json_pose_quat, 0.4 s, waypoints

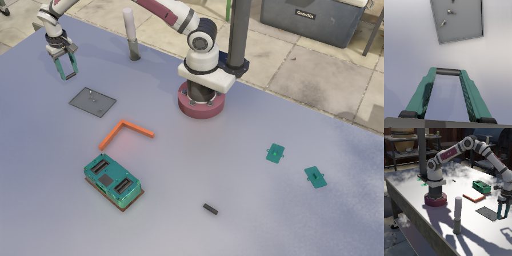R 172 -464 63, 0 -1 -100, 98 -22 0, 43. Camera 783 442 936, -54 -34 -77, -52 86 -1
{"arm": {"position": [0.172, -0.464, 0.063], "rotation": [0.005, 0.781, 0.624, -0.003], "gripper": 0.043}}

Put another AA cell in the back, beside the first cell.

{"arm": {"position": [0.260, -0.336, 0.102], "rotation": [-0.001, 0.774, 0.633, 0.001], "gripper": 0.037}}
